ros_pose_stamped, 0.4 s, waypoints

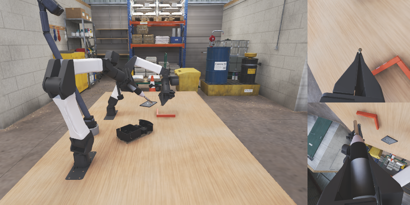R 265 14 256, 58 65 -50, -77 23 -60, 36. L 429 199 111, 7 -62 -78, -48 67 -57, 2. Camera 368 -1014 498, 0 96 -30, 100 -1 -1
right_pose: {position: {x: 0.2649, y: 0.0135, z: 0.2564}, orientation: {x: -0.621, y: 0.602, z: 0.021, w: 0.501}}
right_gripper: {position: 0.0361}
left_pose: {position: {x: 0.4295, y: 0.1987, z: 0.1110}, orientation: {x: 0.247, y: -0.912, z: 0.325, w: 0.047}}
left_gripper: {position: 0.0017}

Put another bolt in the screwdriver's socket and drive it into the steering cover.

right_pose: {position: {x: 0.2651, y: 0.0135, z: 0.2565}, orientation: {x: -0.621, y: 0.603, z: 0.021, w: 0.501}}
right_gripper: {position: 0.0261}
left_pose: {position: {x: 0.4029, y: 0.1136, z: 0.1288}, orientation: {x: 0.329, y: -0.854, z: 0.365, w: 0.172}}
left_gripper: {position: 0.0000}
